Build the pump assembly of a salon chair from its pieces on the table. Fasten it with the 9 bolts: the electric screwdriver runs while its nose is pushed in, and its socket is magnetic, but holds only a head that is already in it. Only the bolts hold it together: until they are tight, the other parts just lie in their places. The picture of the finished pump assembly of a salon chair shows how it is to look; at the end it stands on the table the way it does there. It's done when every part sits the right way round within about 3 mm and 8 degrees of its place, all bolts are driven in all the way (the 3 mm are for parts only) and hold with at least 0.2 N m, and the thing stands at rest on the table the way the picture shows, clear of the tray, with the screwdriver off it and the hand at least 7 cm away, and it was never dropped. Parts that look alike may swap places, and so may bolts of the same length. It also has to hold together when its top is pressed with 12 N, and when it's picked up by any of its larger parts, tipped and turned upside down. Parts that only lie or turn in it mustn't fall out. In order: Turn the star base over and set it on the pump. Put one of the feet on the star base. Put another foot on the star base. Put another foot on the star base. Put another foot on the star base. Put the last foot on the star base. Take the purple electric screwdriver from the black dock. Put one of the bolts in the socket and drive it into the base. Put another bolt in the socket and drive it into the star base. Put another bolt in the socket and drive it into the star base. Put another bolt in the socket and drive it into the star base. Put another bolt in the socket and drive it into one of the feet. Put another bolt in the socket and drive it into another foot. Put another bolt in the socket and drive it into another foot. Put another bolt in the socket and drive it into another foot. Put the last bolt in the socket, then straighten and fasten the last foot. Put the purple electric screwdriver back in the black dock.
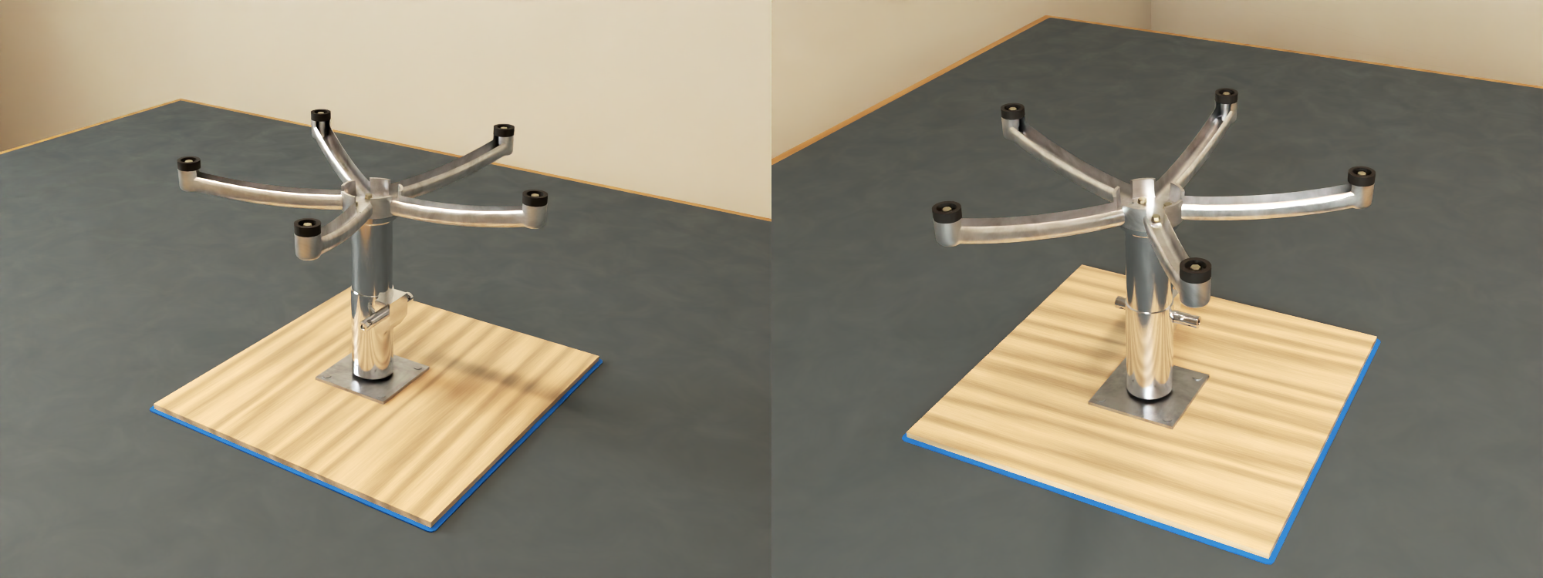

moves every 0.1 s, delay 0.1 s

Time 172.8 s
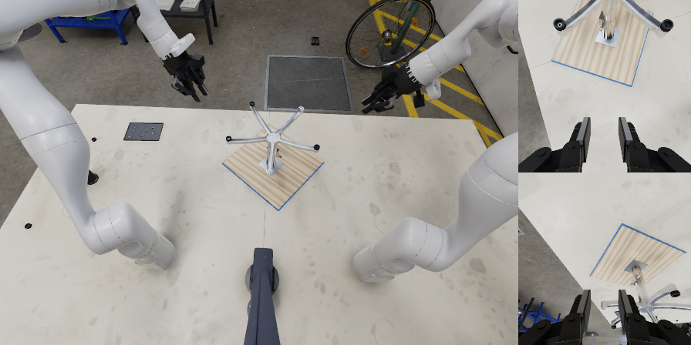C560 R584636387454587516468500405030e601531306 L451644409541589481460499408031e387554354

L448510499500489500500
L448510500500489500500
L448511500500489500500
L448512500501489500500
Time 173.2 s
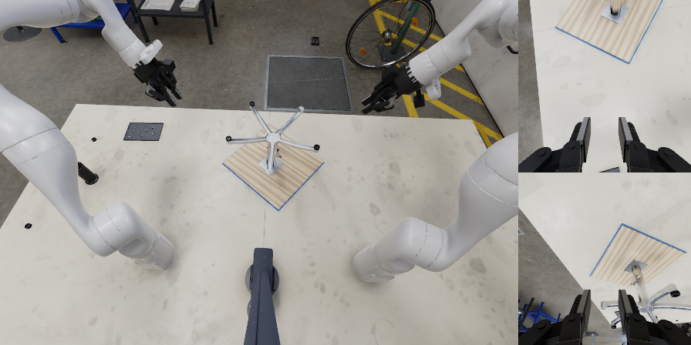C560 R584636387454587516468500405030e601531306 L428648409544589489476499403031e376553345

L449514499500489499500
L449515499500489499500
L448516500500489499500
L449516500500489499504
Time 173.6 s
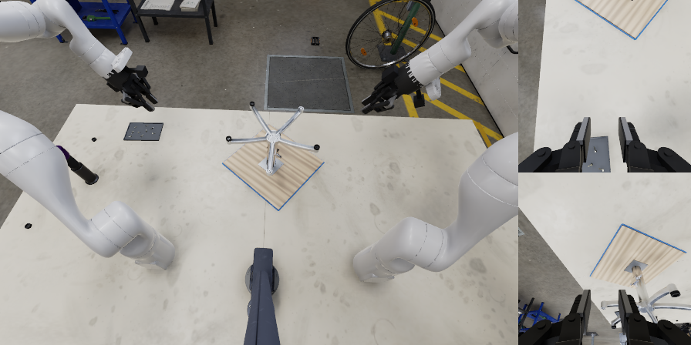C560 R584636387454587516468500405030e601531306 L405654410546589497493500400031e366555338

L450518500500490498500
L450518500500490498500
L450518499500490499496
L450518499500491499500
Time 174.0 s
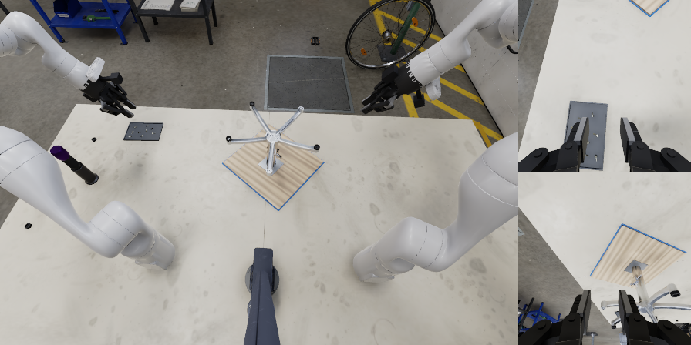C560 R584636387454587516468500405030e601531306 L383661410549587504508500400035e356561334

L451519500500493499500
L450520500500495499500
L451520500
L451521498500499500500
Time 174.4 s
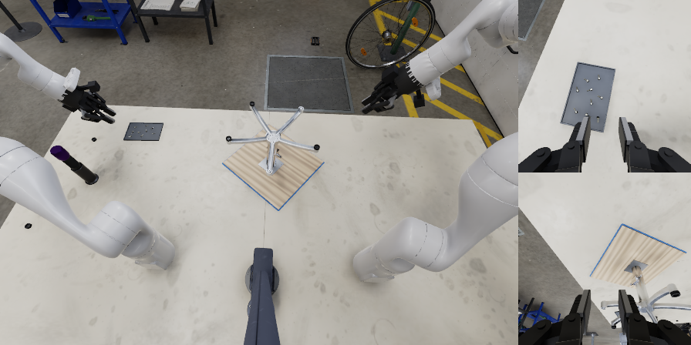C560 R584636387454587516468500405030e601531306 L362669410550586509519500402031e346570333

L452522499
L452523499
L453524500
L455524500
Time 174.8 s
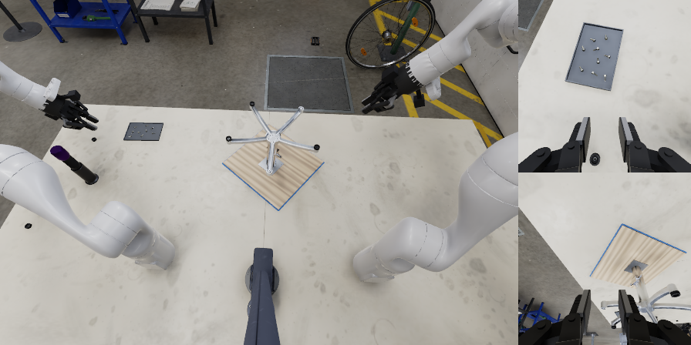C560 R584636387454587516468500405030e601531306 L341678410550586510520500402031e338585336

L461524500
L468522500
L478517501
L486512502
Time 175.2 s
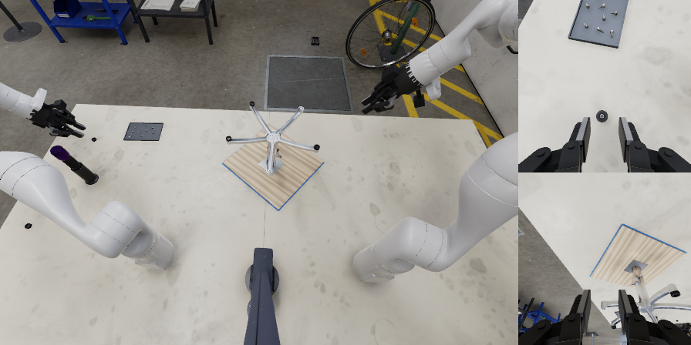C560 R584636387454587516468500405030e601531306 L323688410550586510520500402031e333603342

L494505502
hold
hold
hold
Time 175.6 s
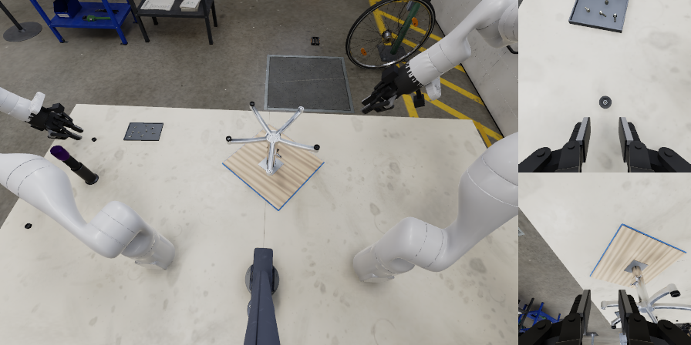C560 R584636387454587516468500405030e601531306 L320691410550586510519500402031e332608344

L500500500
hold
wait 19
L503501501
L506503501
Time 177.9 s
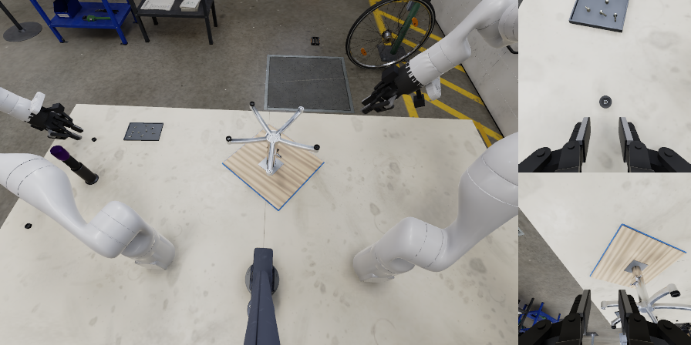C560 R584636387454587516468500405030e601531306 L320691410549586510520500402031e332608344

L511506502
L514509502
L516510503
L514510502
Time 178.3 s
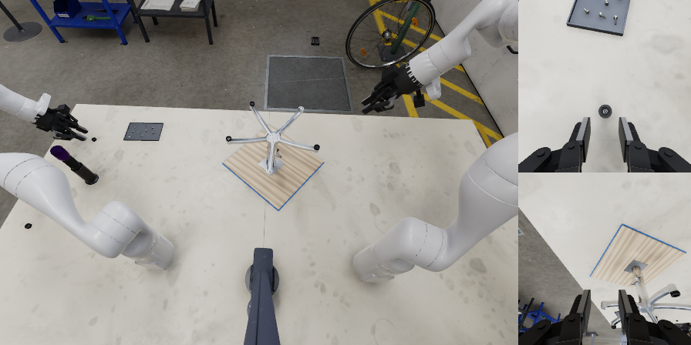C560 R584636387454587516468500405030e601531306 L324694411550586509520499402031e332605343

L510510502
L506510501
L503507500
L501504500
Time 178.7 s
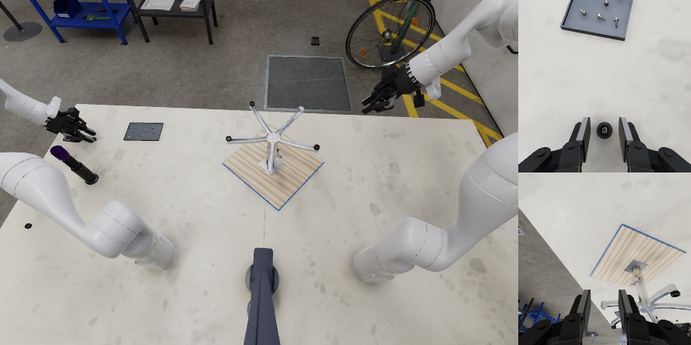C560 R584636387454587516468500405030e601531306 L329698411549586510520500402031e333604342

L500502500
hold
hold
L500500500499500500469
hold
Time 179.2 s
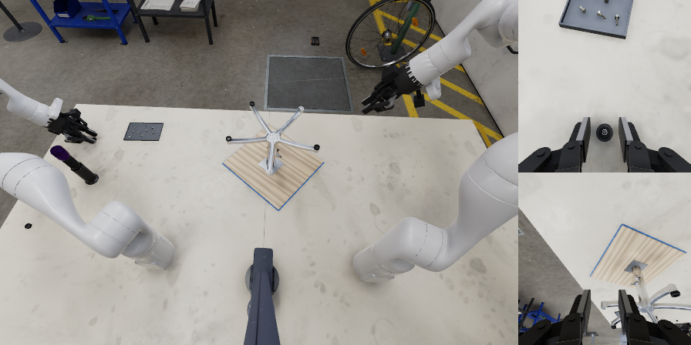C560 R584636387454587516468500405030e601531306 L329699411549586510520500402031e332604342

L500500500500500500500
hold
hold
hold
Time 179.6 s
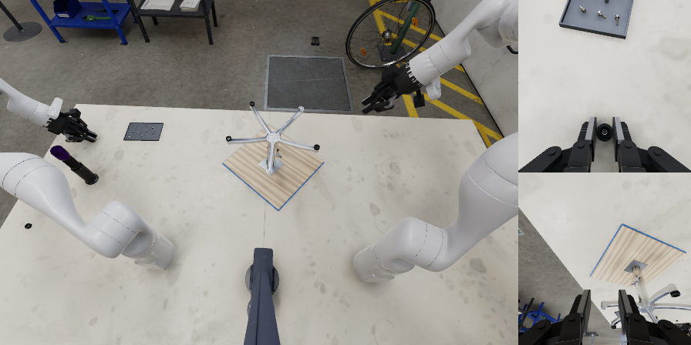C560 R584636387454587516468500405030e601531306 L329699411549586509520499402017e333604342

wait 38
L501499500
L502496501
L504491503499499501500
L509483506498499501500
L517478510496499502500
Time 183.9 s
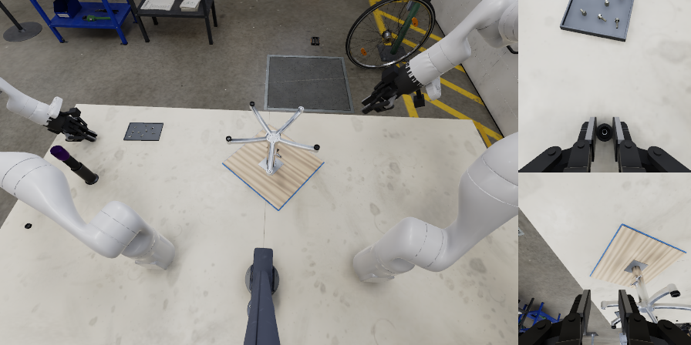C560 R584636387454587516468500405030e601531306 L329698412549587509520499402017e333603342

L526474514494498503500
L534472516493497503500
L538471517492497503500
L541472517491496504500
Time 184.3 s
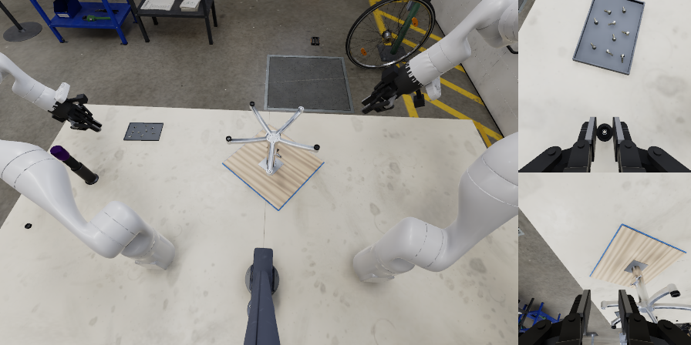C560 R584636387454587516468500405030e601531306 L340687417546589504524492403017e341592347

L544474517491496504500
L544476516491496505500
L544477513492496505500
L547477512493496505500
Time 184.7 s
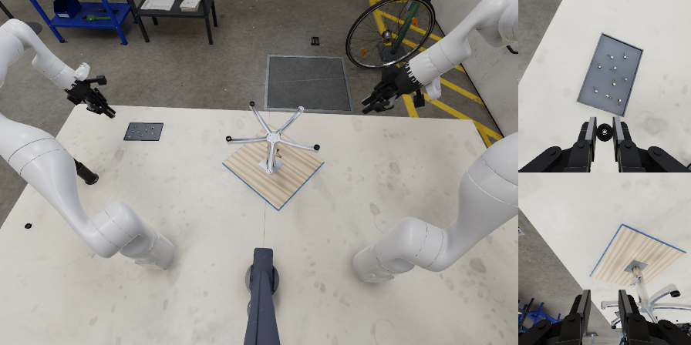C560 R584636387454587516468500405030e601531306 L358676424540592495531481407017e354582356

L547477511493495507500
L549479509493495507500e535481513
L549480507494495507500
L548481505494495508500
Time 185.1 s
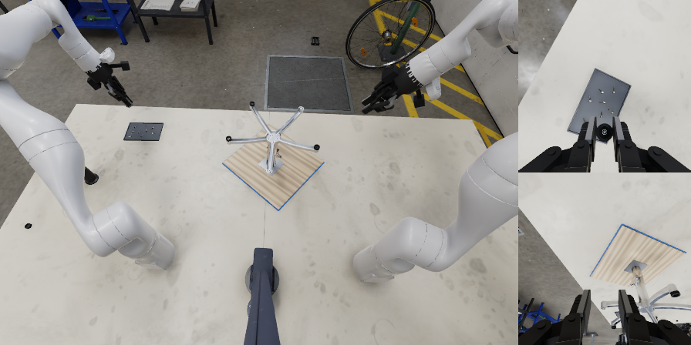C560 R584636387454587516468500405030e601531306 L379666428532594488539475411017e369573362

L550482503495494508500
L550483501496494508500
L549484498497494509500
L550484496498494509500
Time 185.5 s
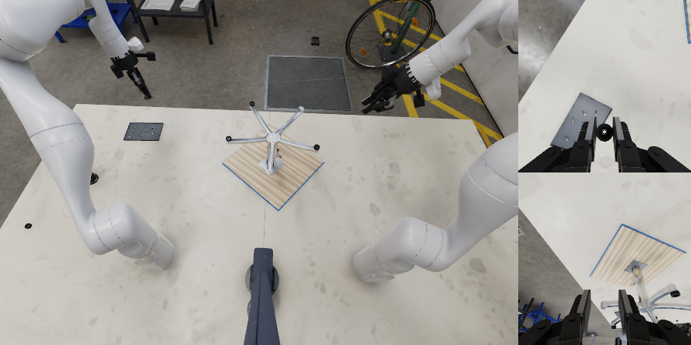C560 R584636387454587516468500405030e601531306 L400658429522596483550474417017e386565365

L550485494498494509500
L549485493499493510500
L550486490500493510500
L550486487501494509500
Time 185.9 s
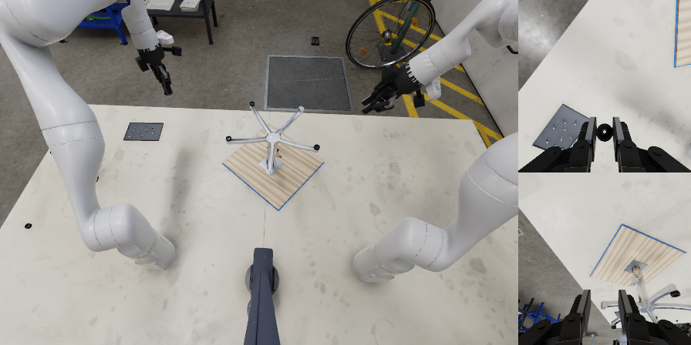C560 R584636387454587516468500405030e601531306 L421652426510598482561480424017e403558364

L548487484503493509500
L548488482504493509500
L547488480504493508500
L545489478505492508500
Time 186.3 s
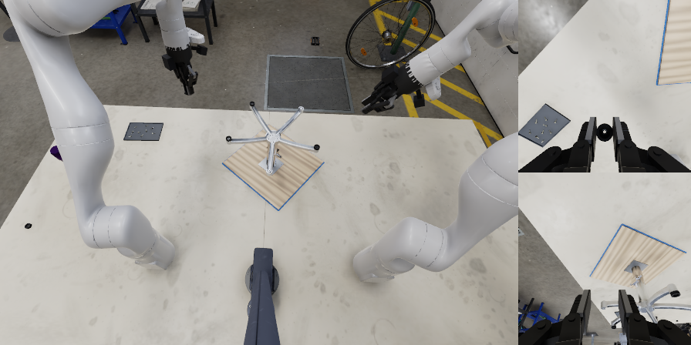C560 R584636387454587516468500405030e601531306 L442646419498599486571492430017e419550358

L545489475506492507500
L545490472507493507500
L543491471508492506500
L542492470509492505500
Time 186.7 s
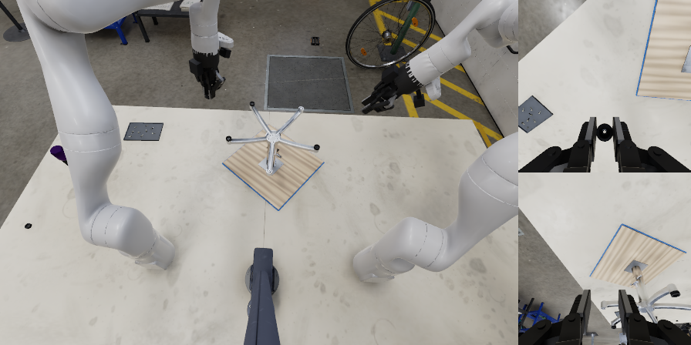C560 R584636387454587516468500405030e601531306 L462641408488599494579506439017e432544348

L539493470510492504500
L536495468509493503500
L533494467510493501500
L532495466510493500500
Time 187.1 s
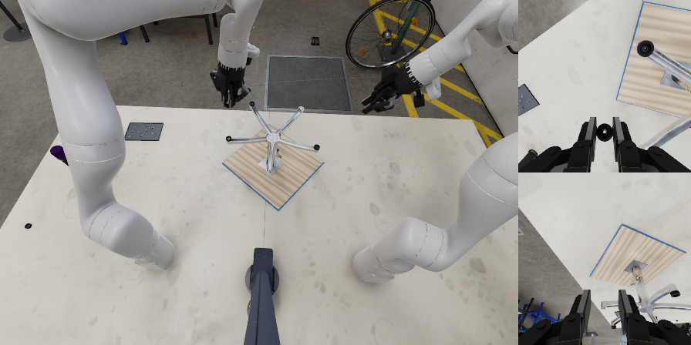C560 R584636387454587516468500405030e601531306 L478638395482598506585518450017e441539336

L530496464511493499500e512490466
L528498461511492499500e514490460
L525498461511493497500e510490457
L523499462511493496500e506492460
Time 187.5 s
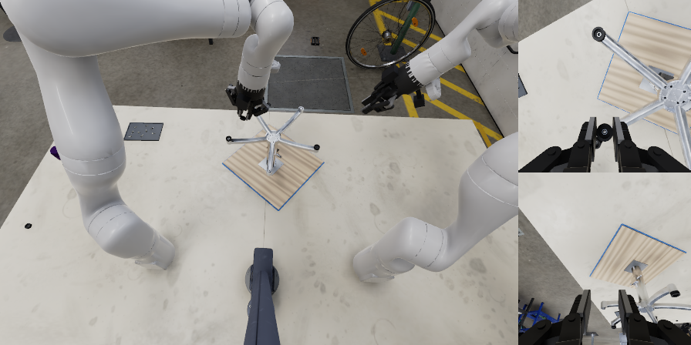C560 R584636387454587516468500405030e601531306 L491637378482596520590524464017e446534321

L520500462511493495500e502493463
L519501462510494494500e498494466
L516502464509494493500e495495470
L514504465508495492500e494496474
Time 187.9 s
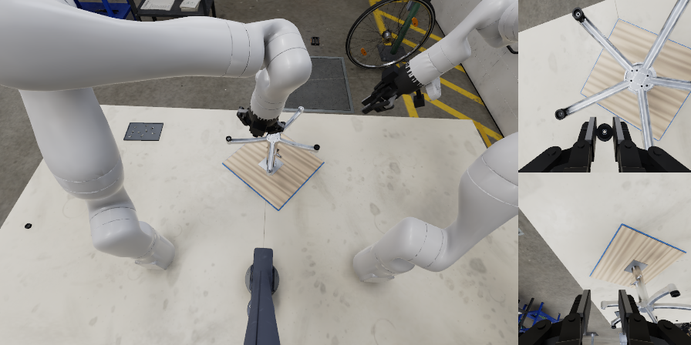C560 R584636387454587516468500405030e601531306 L500637362487593533595522477017e447531305

L512506467507495492500
L510507468507495492500e493498480
L508509469506496492500e495498479
L507512471506496491500
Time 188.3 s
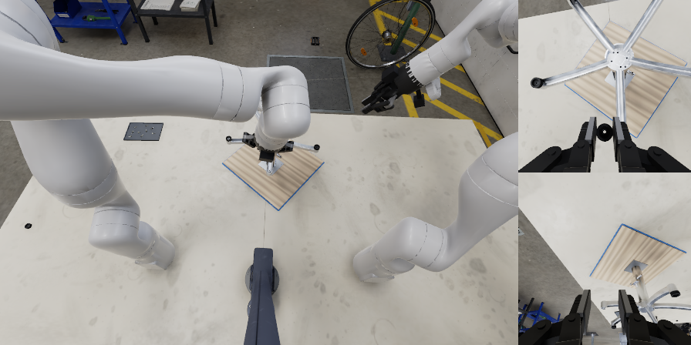C560 R584636387454587516468500405030e601531306 L505640347495590543598512487017e444530295

L506514474505496492500e498500484
L504512479504498494500
L502510487502499496500
L501506494
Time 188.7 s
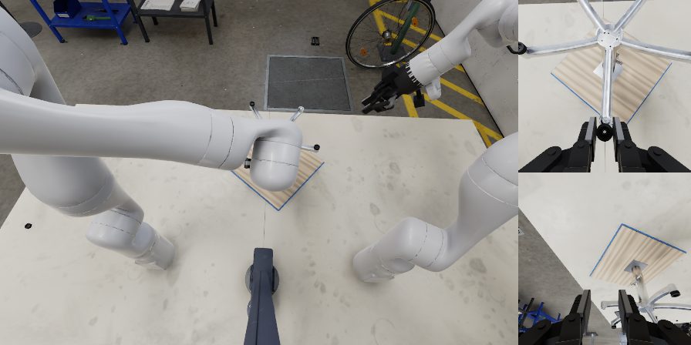C560 R584636387454587516468500405030e601531306 L507645336503587549600501493017e443530288

hold
hold
L500499500500499500500
hold
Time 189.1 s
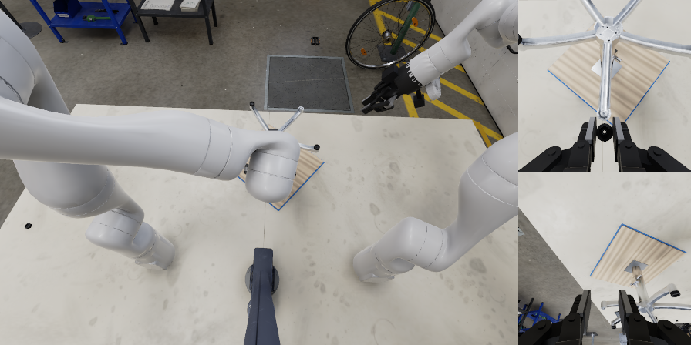C560 R584636387454587516468500405030e601531306 L507647335504587550600499493017e443530288

L500500500
hold
hold
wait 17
L500501502
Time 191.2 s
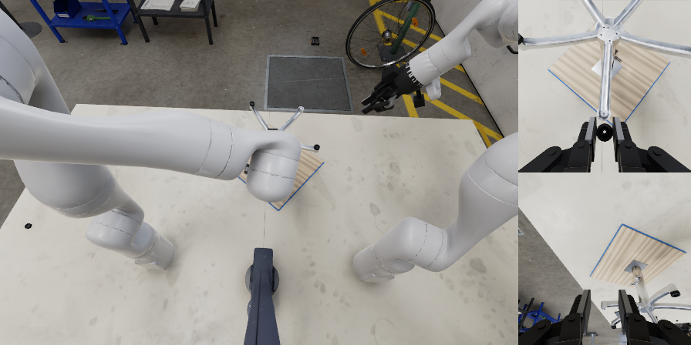C560 R584636387454587516468500405030e601531306 L507646335504587550600499494017e443530287

L499501504
L499502507
L500502509
L501503509
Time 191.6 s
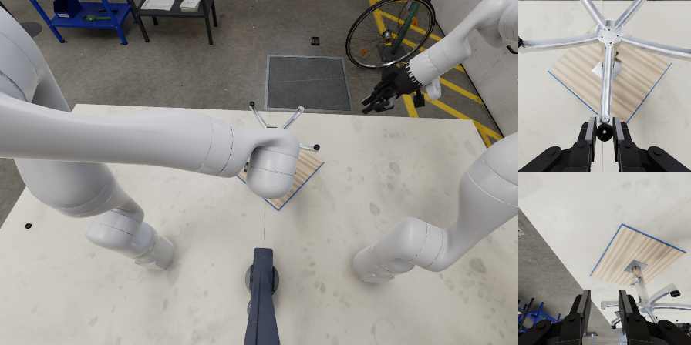C560 R584636387454587516468500405030e601531306 L507647337503587550600500494017e444530288

L501504508
L500504506
L499504503
hold
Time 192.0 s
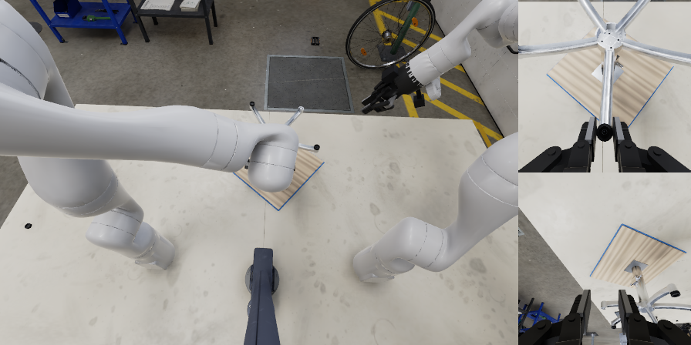C560 R584636387454587516468500405030e601531306 L508649340504587550600499494017e446530288

L500502500
hold
hold
hold
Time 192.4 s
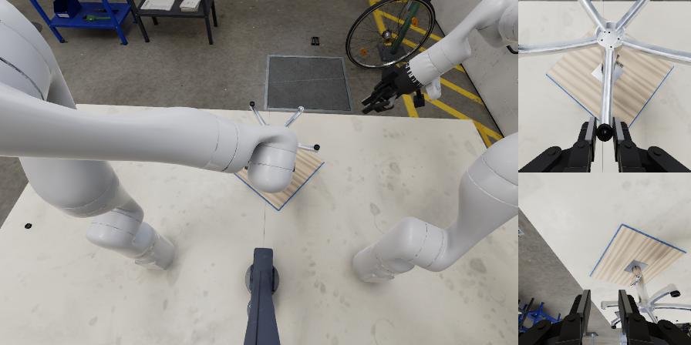C560 R584636387454587516468500405030e601531306 L507649340504587550600499494017e446530288

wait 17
L500500500500500500515
L500500500500500500513
hold
hold
hold
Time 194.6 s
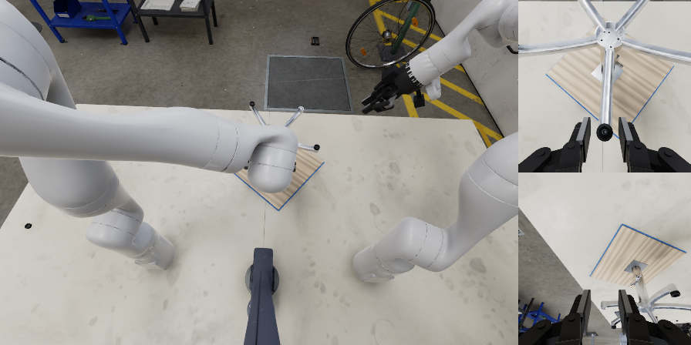C560 R584636387454587516468500405030e601531306 L507649340504587550600499494030e446530288

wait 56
L500498500
L500496501
L498492504500500501500
L494489510499500502500
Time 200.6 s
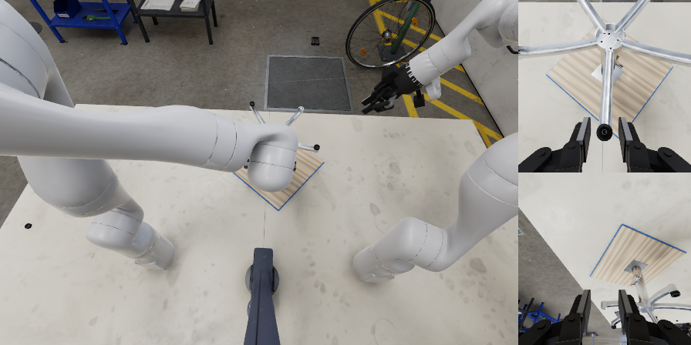C560 R584636387454587516468500405030e601531306 L507648340503587550600500494030e445530288

L489487517497499503500
L482486525495498505500
L478487531494498506500
L473489535493498507500
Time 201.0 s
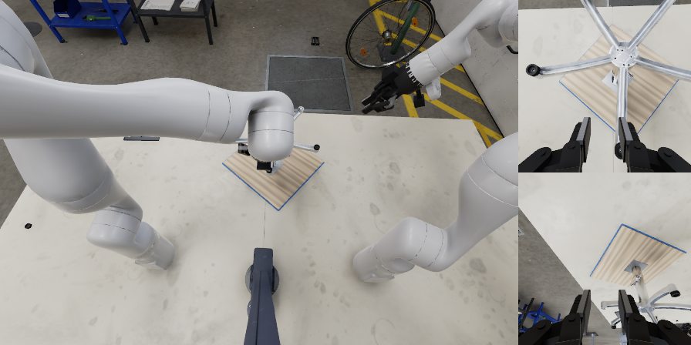C560 R584636387454587516468500405030e601531306 L502642349497589546600505495030e442529291

L469491536493498507500
L464493536493498507500
L461495535492498506500
L460496535492499505500
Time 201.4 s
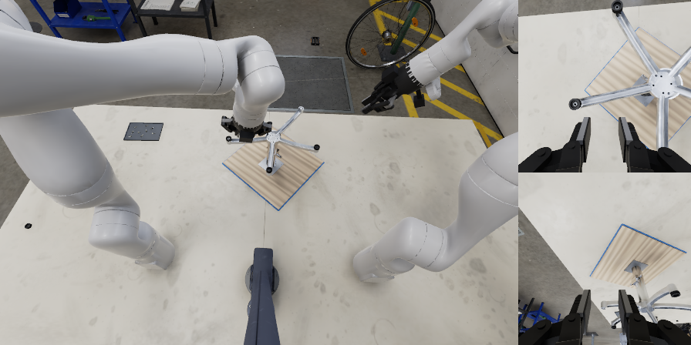C560 R584636387454587516468500405030e601531306 L488639364487592536599515497030e442529296

L458497534492499503500
L458498532492499502500e504502512
L456499530492498502500
L456500527493499501500
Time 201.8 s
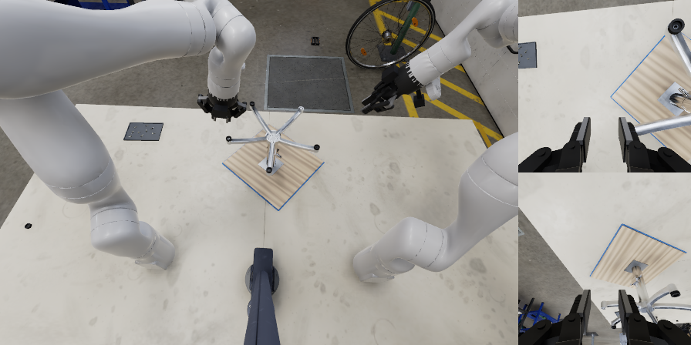C560 R584636387454587516468500405030e601531306 L470637379482595524598520496030e443530302

L453501526493499501500
L452502524493499500500
L452503522493499499500
L451504520494498498500
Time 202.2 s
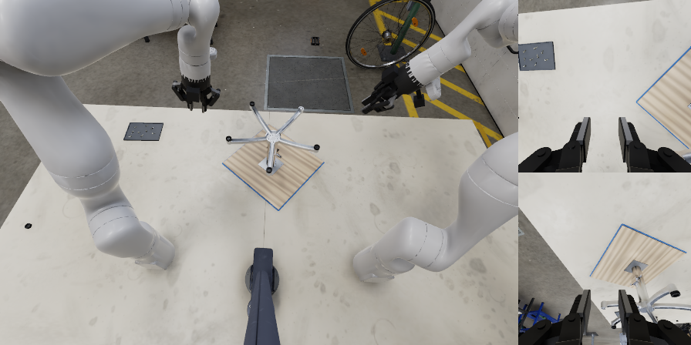C560 R584636387454587516468500405030e601531306 L450638390481597513598520495030e444531310

L451504519494499497500
L450504518494499497500
L450506517495499497500
L450507515495499496500
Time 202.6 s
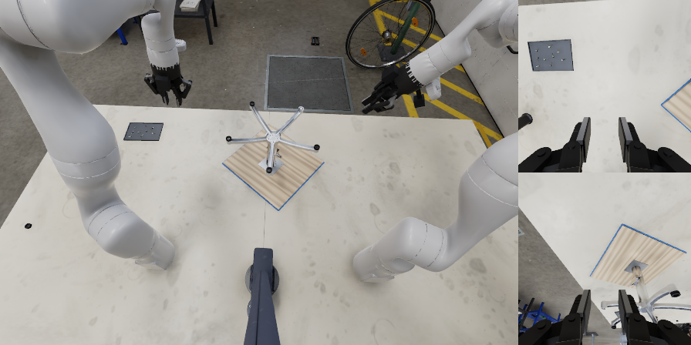C560 R584636387454587516468500405030e601531306 L429640398484599503599516495030e442533321

L449507512496499495500
L449508510497499495500e484509529
L448509508498498495500
L448510506498498494500
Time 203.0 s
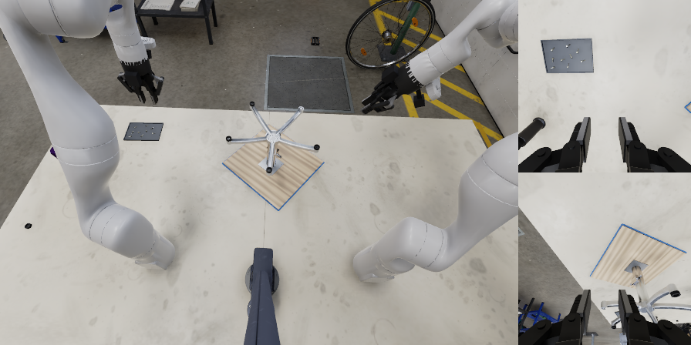C560 R584636387454587516468500405030e601531306 L407643404491600497600509496030e437537334

L448510504498499493504
L449511501499499493500
L448510500500498494500
L449512497501498494497
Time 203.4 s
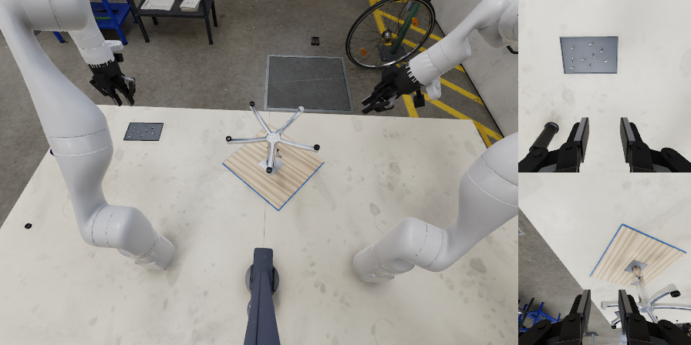C560 R584636387454587516468500405030e601531306 L385648405501600494600499498034e425542346

L450513495502499494500e466512515
L449513491503498494500
L450513488503498494507
L451513485504498494500
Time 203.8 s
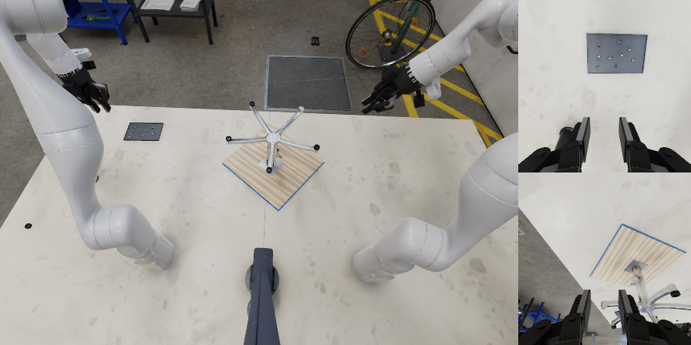C560 R584636387454587516468500405030e601531306 L363653403510599497600490500031e410547353

L453514483505498495500
L454515480506498496500
L454516477506498496500
L456516474507497497500
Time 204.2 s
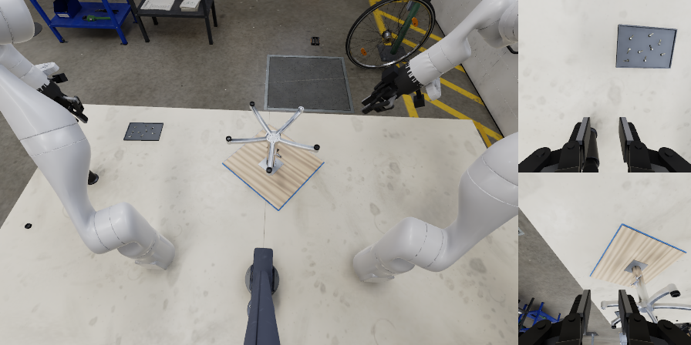C560 R584636387454587516468500405030e601531306 L342660395517598504598483502031e392551353

L460516472507497497500e467507487
L463516469508497498500
L465517466508497499500
L467515463508497500500
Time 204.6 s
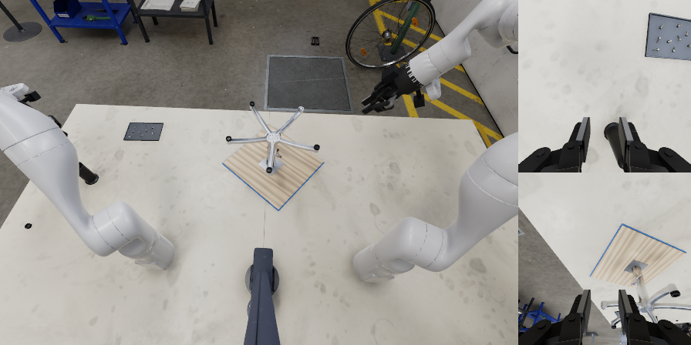C560 R584636387454587516468500405030e601531306 L325667383521597514598478504031e377555348

L470515462508497501500
L473516459508496502500
L475515457508496502500
L478515455507496503500e480501472
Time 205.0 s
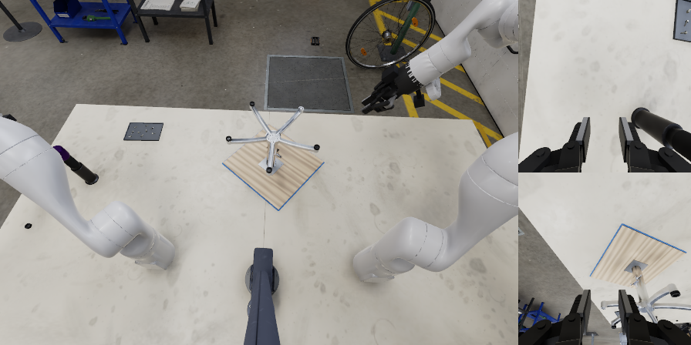C560 R584636387454587516468500405030e601531306 L312674366519595527598479506031e365556337

L480515453507496504500
L485516452507496505500
L487515450507496505500
L492514451506496506500
